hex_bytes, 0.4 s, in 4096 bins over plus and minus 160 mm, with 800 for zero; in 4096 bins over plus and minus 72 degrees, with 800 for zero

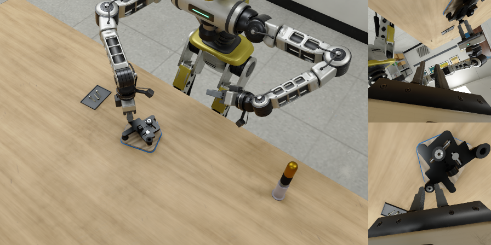R -183 1153 888, -1 100 -1, 22 0 -97, 25. L 129 1045 916, -75 35 56, -64 -61 -48, 23. Base. Camera 1228, 2 80 60, 100 -2 0

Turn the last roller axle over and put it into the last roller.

80280078C800800800C53800800800800800800C94800800800
